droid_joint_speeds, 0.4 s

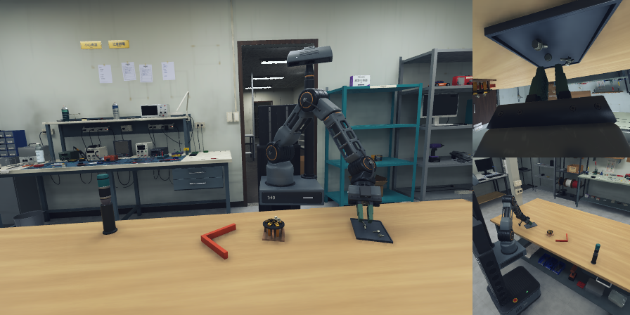R joints -42 34 113 -79 33 125, 489 253 42, 63 -15 -76, 24 97 1, 16. Torso joints 405. Base. Camera 1251 -54 369, -98 -14 -15, -14 99 -4

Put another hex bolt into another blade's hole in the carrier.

[0.00, 0.06, 0.00, -0.09, -0.01, 0.11, 0.83, 0.000, 0.000, 0.000, 0.000]
